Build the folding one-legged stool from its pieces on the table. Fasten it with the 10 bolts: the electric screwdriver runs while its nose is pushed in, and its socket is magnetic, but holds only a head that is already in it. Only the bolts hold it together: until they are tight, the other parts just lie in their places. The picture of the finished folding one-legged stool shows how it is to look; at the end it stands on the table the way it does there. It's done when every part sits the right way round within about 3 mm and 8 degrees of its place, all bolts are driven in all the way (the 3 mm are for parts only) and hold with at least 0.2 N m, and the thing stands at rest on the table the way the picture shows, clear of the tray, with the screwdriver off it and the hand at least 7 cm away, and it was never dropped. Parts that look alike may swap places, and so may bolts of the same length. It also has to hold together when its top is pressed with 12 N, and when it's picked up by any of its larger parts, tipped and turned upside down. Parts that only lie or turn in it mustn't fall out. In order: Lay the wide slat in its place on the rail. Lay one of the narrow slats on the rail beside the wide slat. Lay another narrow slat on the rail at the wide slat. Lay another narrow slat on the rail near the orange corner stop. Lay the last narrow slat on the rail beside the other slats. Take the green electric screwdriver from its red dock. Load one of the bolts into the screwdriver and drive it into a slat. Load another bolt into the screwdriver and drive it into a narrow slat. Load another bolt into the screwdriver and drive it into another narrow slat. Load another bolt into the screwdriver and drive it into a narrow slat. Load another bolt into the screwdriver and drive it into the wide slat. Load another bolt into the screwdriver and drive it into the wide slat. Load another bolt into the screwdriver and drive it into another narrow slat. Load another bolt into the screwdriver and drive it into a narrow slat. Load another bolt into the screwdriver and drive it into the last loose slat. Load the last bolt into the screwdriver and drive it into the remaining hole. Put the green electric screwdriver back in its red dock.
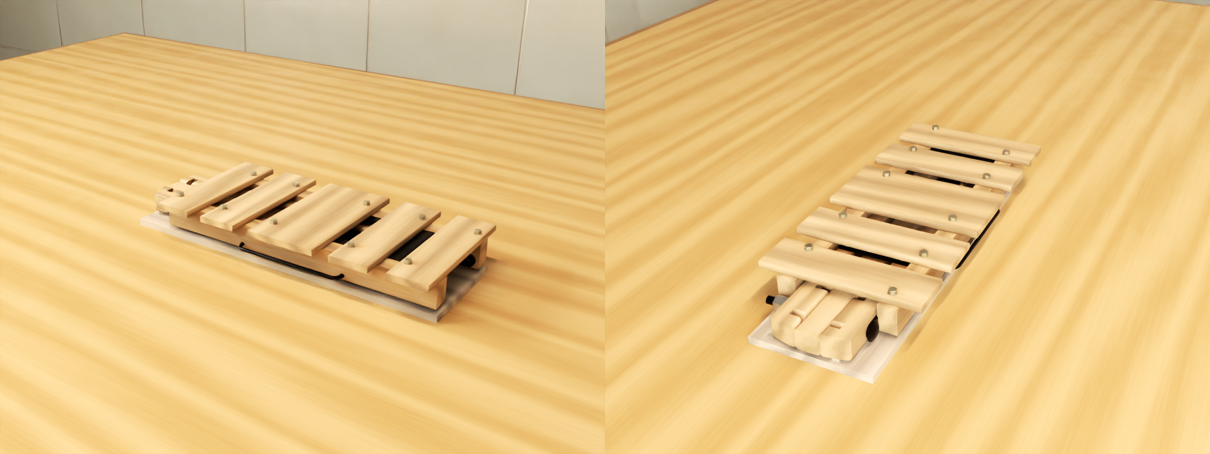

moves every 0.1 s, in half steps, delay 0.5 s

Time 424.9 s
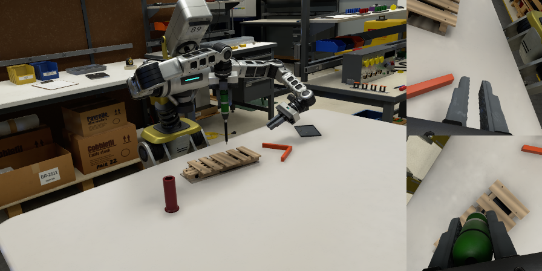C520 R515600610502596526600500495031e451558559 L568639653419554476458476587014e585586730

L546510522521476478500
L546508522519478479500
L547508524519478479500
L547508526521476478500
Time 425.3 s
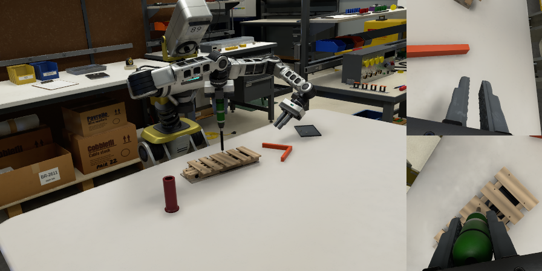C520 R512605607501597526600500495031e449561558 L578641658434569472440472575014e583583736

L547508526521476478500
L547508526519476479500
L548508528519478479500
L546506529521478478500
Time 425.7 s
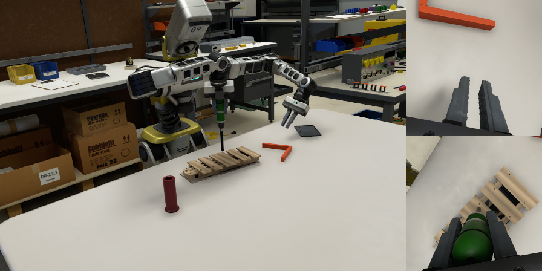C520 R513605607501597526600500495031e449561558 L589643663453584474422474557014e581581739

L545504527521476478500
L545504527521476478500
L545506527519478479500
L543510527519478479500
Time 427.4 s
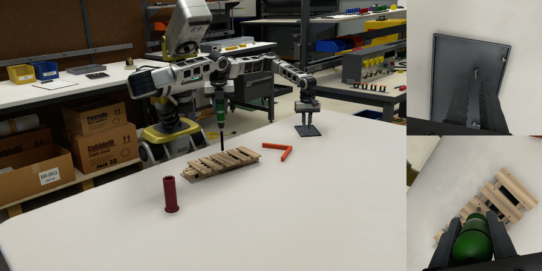C520 R513605607501597526600500495031e449561558 L616652679500600500400500508014e581581740

hold
hold
hold
hold
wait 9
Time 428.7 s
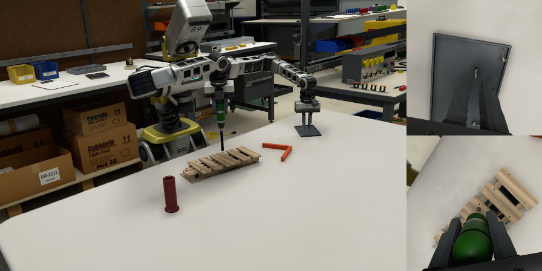C520 R513605607501597526600500495031e449561558 L616652679500600500400500508014e581581740

hold
hold
hold
hold
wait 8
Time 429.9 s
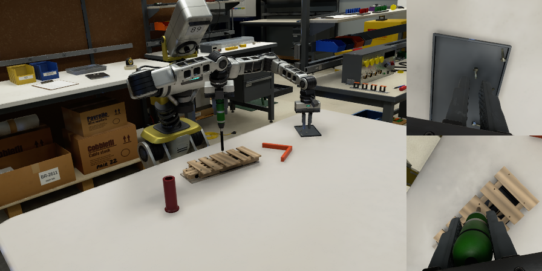C520 R513605607501597526600500495031e449561558 L616652679500600500400500508014e581581740

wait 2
R501500504 L498506500500498500500
R503502508e505492503 L498516500500494500500
R504502510 L498522500
R504500510 L500520500
R503502508 L500516498
R501502504 L500512498
R500504500
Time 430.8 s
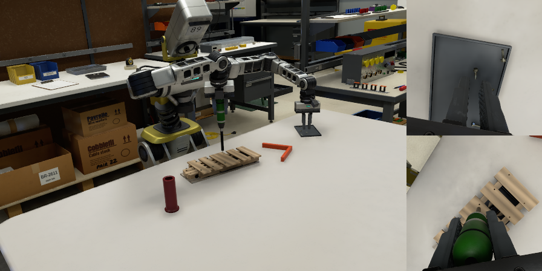C520 R513606608501596526600500495031e449560558 L616653679500600500400500506014e581581740

R500504500 L502502500
R502504500
R502500498 L502502500500500500487
R502498500
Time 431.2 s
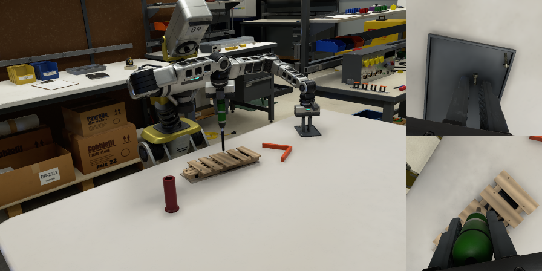C520 R513606609501597526600500495031e450560559 L616657679500600500400500505014e581582739

R503498504 L500502500
R499498504
R496498501
R497500496
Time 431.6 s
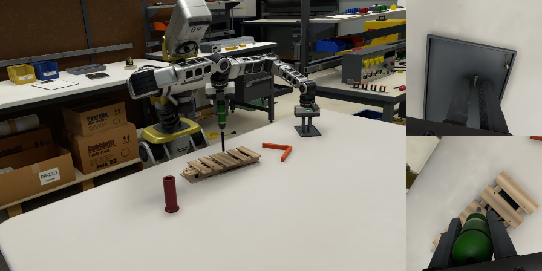C520 R514607609501596526600500495031e450561559 L616657679500600500400500505002e581582739

R501500494
R504500497
R503498504
R501500506
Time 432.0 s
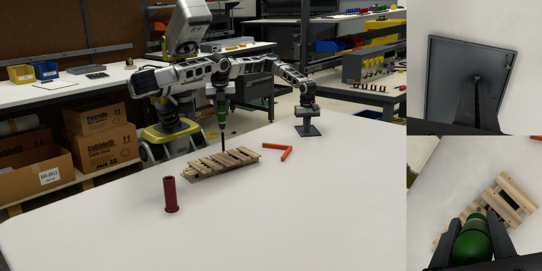C520 R513607609502597526600500495031e450560559 L616657679500600500400500505002e581582739

R498500502
R498502498
R500500498
hold
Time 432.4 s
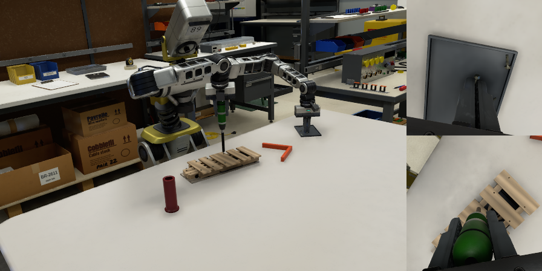C520 R514607609501597526600500495031e451561559 L616657679500600500400500505002e581582739

hold
hold
hold
hold
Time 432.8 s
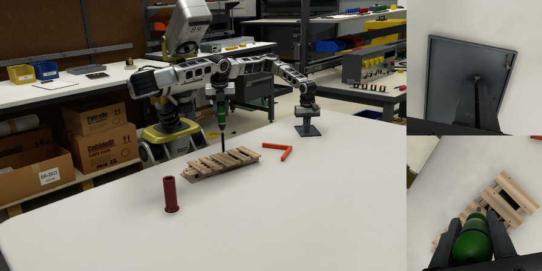C520 R513608609502597526600500495031e450561559 L616657679500600500400500505002e581582739

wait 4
R500500500 L498494500
R500506500 L495472497498502502500
R500510500 L488456492495506505500
R500512500 L471460483488512512500
R500512500 L457472477483520517500
R500512500 L451484474481524521500
R500512500 L451490474481524521500
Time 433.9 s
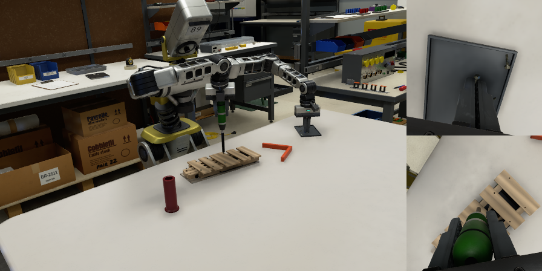C520 R514608609501597526600500495031e450561559 L616656679499600500400499505002e581581739

L451492472481522521500
L450492470479522522500
L448492470479524522500
L449492472479524522500
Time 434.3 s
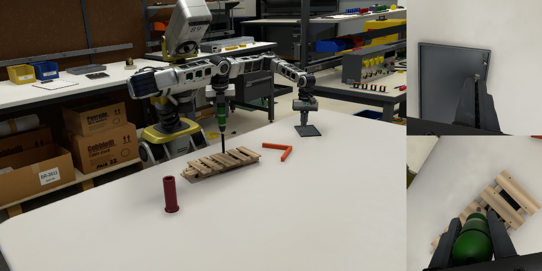C520 R514610609501597526600500495031e451562558 L609649675490599491402491517002e579580742

R500510500 L449492474479524522500
L449490476481524521500
L449490474481524521500
L449490474479522522500
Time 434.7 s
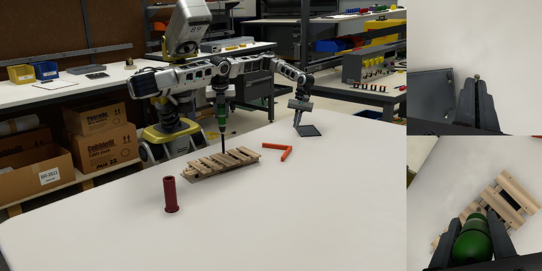C520 R514610609501597526600500495031e451562558 L597647668470593479410479538002e579580742

L449490476479522522500
L449490476481524521500
R500510500 L449488476481524521500e513506480
L450488478479524522500
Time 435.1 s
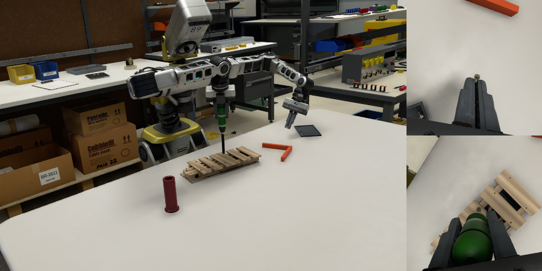C520 R514610609501597526600500495031e451562558 L587645664454585474420473554002e581581740

L452488478479522520500
R500510500 L452490478481522521500
R500510498 L452488478481524521500
L454488478479524522500e515514467
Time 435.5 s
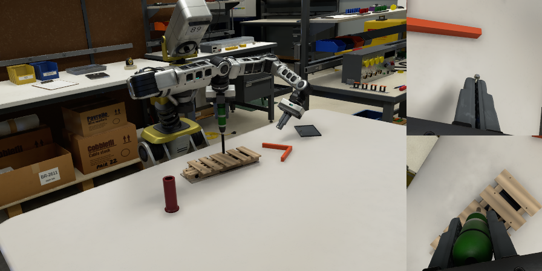C520 R514610609501597526600500495031e451562558 L575642658434570472438471573002e582583737

L454488480479524522500
R500510500 L456488479481522520500
L454488480481522520500
L454486480479524522500
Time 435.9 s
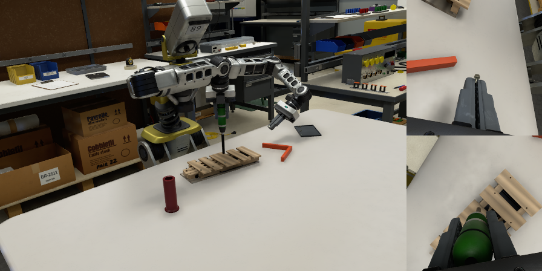C520 R514610609501597526600500495031e451562558 L564640653420555475456474586002e585586731

R500510500 L454486480479524522500
L454488480481522521500
L458490483483522519500
L465494486485518517500
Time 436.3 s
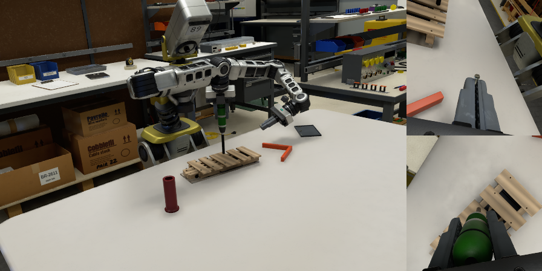C520 R514611609501596526600500495031e451562558 L555637650411541482472481594002e587590724

R500510500 L474494488488514512500
L483496493493508507500
L491498497496504503500
hold
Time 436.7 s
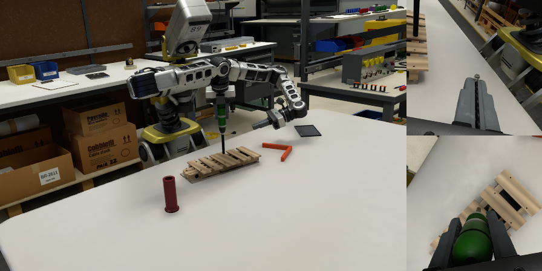C520 R513611609501597526600500495031e451562558 L545635645403524493491493599002e589596715

hold
hold
R500510500
hold
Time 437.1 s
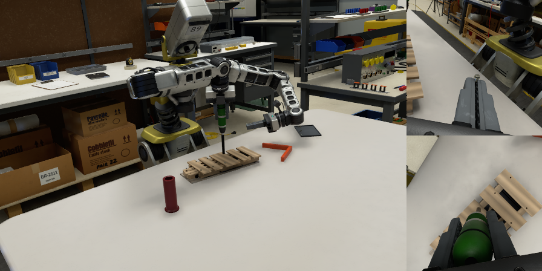C520 R513611609501597526600500495031e451562558 L540633643401516501501500600002e589599710

hold
hold
hold
hold
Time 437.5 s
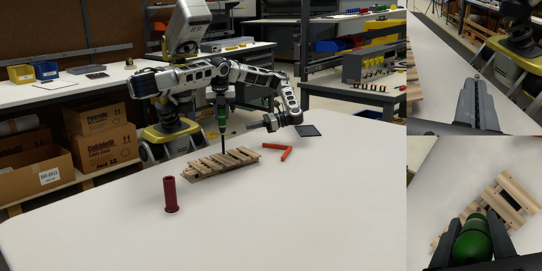C520 R513611609501597526600500495031e451563558 L540633643401516501501500600002e589599710

hold
hold
hold
hold
